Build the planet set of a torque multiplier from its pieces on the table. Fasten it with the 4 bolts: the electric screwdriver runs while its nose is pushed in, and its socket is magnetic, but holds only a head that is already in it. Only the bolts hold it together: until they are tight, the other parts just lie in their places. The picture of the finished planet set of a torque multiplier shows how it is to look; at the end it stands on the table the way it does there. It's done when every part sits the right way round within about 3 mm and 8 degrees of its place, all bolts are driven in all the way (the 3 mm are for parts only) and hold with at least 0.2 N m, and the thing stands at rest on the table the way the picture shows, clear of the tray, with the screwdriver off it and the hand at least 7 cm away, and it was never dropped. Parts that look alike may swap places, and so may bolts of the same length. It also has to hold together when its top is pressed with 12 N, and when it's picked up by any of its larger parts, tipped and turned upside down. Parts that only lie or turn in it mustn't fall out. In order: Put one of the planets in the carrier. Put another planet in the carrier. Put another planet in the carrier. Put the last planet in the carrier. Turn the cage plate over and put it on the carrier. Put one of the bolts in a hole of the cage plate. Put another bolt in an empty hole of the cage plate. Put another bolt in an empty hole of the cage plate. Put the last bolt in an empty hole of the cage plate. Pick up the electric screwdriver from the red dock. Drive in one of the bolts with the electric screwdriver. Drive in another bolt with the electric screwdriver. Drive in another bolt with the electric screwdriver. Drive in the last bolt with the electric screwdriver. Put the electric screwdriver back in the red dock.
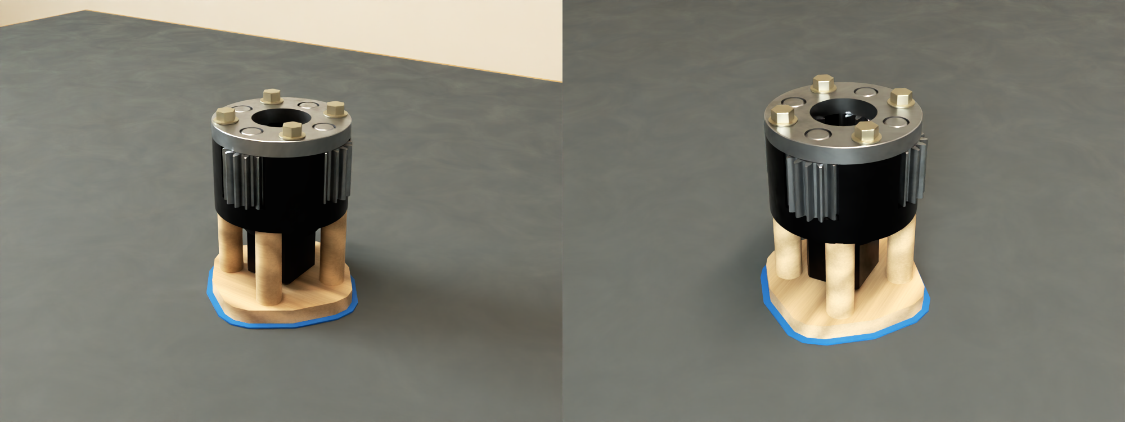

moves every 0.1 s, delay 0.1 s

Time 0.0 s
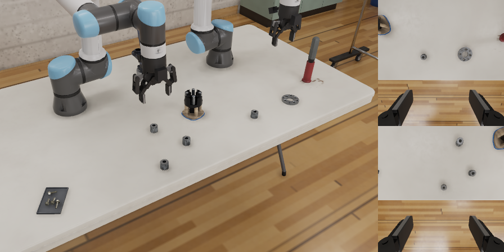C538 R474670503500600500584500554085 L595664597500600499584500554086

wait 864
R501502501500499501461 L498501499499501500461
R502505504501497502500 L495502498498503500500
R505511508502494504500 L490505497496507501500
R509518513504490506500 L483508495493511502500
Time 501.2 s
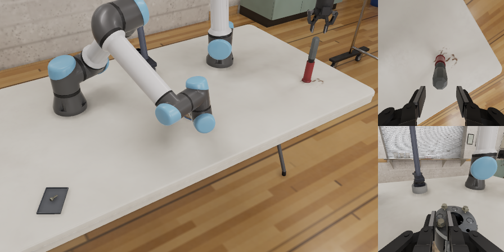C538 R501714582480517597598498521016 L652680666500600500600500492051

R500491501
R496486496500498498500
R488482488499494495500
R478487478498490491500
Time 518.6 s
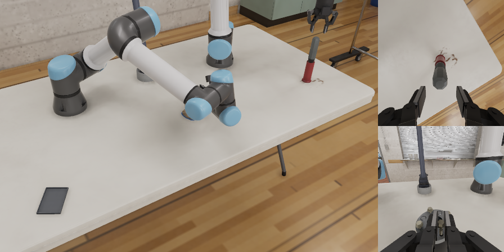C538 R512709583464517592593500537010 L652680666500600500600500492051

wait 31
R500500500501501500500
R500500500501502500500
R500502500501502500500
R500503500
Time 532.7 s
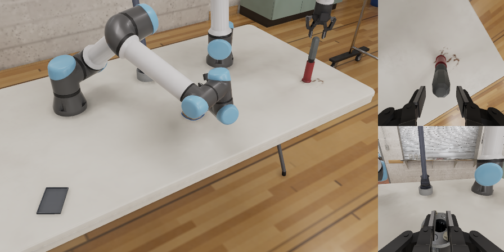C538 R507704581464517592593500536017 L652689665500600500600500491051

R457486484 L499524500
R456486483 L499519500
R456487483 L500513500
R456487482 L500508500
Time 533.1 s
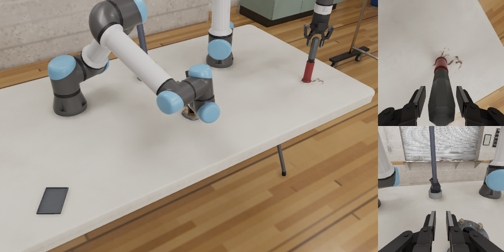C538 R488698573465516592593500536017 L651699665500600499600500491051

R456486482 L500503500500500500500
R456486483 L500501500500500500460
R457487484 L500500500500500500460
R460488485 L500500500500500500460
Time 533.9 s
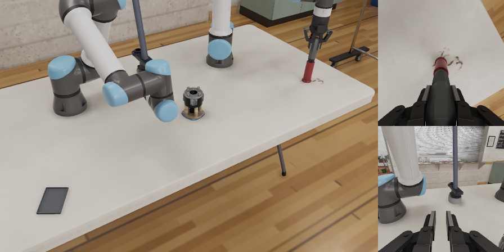C538 R456688560465517592593500536017 L651701665500600499600500491032

hold
hold
hold
hold
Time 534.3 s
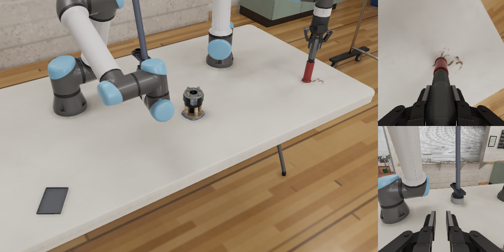C538 R455687560464517592593500536017 L651701665500600499600500491032

hold
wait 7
L500497500
L500493500
L500483500
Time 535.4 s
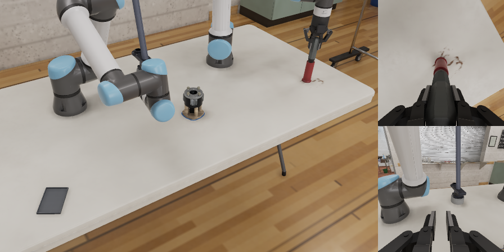C538 R455687560464517592593500536017 L651700665500600499600500491032

L500473501
L500463501
L500459500
L501453500
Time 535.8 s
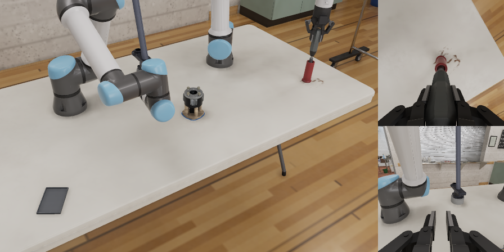C538 R455687560464517592593500536017 L651685665501600499600499491032

L500452500
L489458495
L474469487
L462482481501501500500
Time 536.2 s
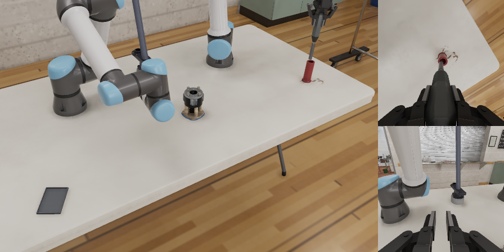C538 R455687560464517592593500536017 L646668663500600499600499491032

L455492478
L452497477500501500500
L452499477499501501500
L452498477499501501500
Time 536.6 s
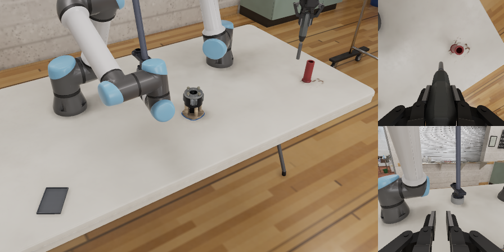C538 R455687560464517592593500536017 L626666652500600500599500490032

L451497477
L451497477500501500500
L451498477500502500500
L452498478
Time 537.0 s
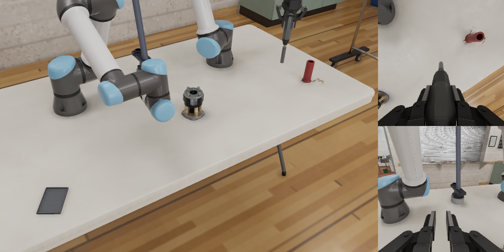C538 R455687560464517592593500536017 L605666642501600500599499488032

L451498478499501501500
L451498477
L452499476499501501500
L452498476
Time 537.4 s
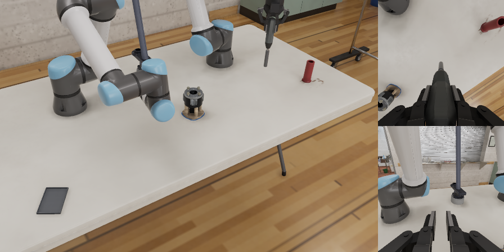C538 R455687560464517592593500537017 L584666631501600500599499486032

L451498477499501501500
L451498477
L451498476500501501500
L452498476500502501500
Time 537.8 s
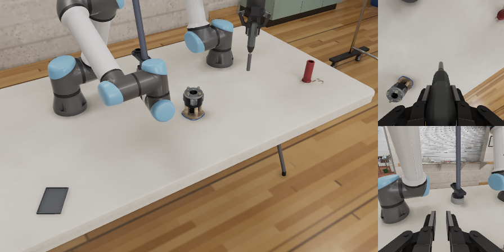C538 R455687560464517592593500537017 L562665621500600500599500485032

L452498476
L451498476499501501500
L451498476
L451498476499501501500
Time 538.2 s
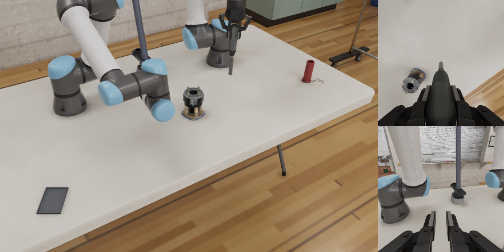C538 R455687560464517592593500536017 L541664610500600500599500483032

L452498477
L452498477499501501500
L452499477
L460502480500501501500
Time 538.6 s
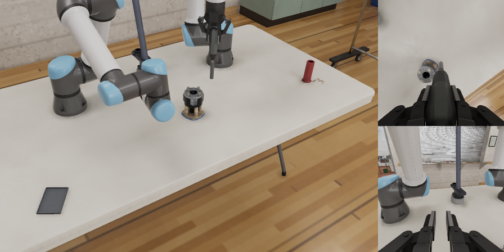C538 R455687560464517592593500537017 L520664600500600499598500482032

L470507485
L482510491
L493511496
L499507498
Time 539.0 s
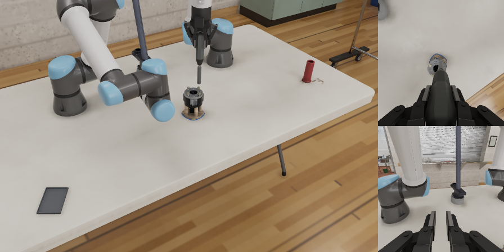C538 R455687560464517592593500536017 L511668596500600499598500482032

hold
hold
hold
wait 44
L500501500
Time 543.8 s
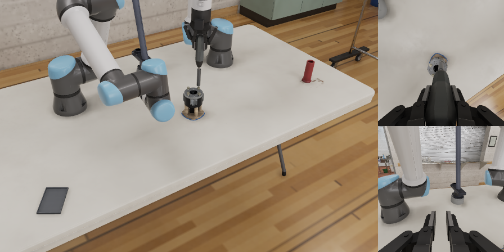C538 R455687560464517592593500536017 L511669596499600499598501482032

L501504500
L501504499
L500503499
L500502500
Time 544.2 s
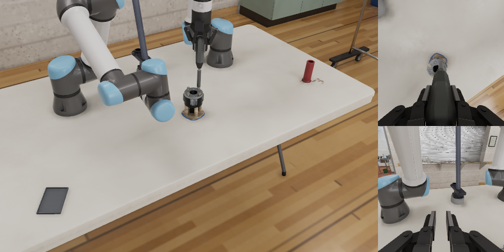C538 R455687560464517592593500536017 L512671595499600499598501482032

L500503501
L500504501
L500504500
L500504500
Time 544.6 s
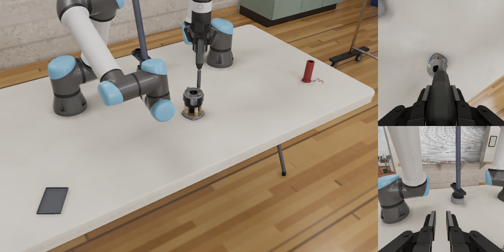C538 R455687560464517592593500536017 L512671596499600499598500482032

hold
L500504501
L500505500
hold
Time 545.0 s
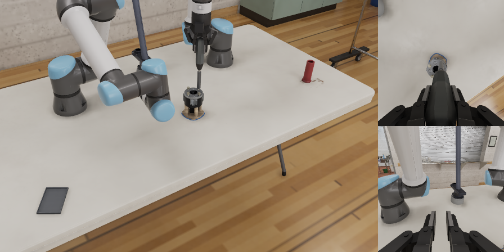C538 R455687560464517592593500536017 L512672596499600499598500482032

L500502500
L500504501
hold
L500504500
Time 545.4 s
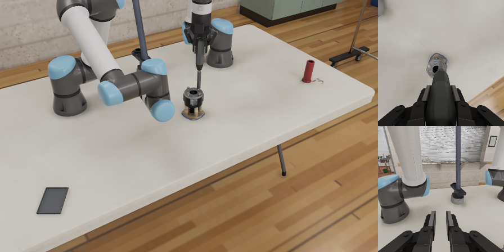C538 R455687560464517592593500536017 L512673596499600499598500482032

hold
L500504500
L500504501
L500505501
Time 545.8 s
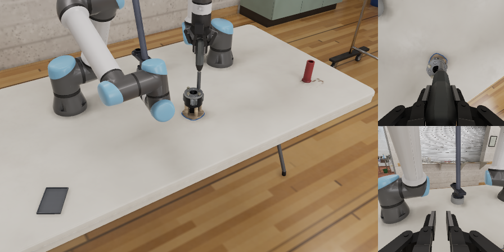C538 R455687560464517592593500536017 L512673595499600499598500482032

hold
L500504500
L500504500
L500505500
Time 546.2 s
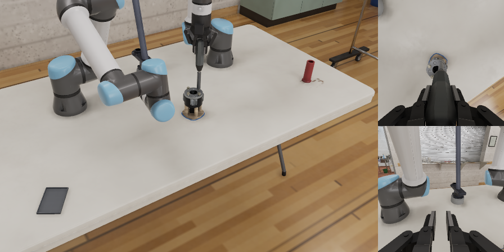C538 R455687560464517592593500536017 L512673595499600499598500482032

hold
L500505501
hold
hold
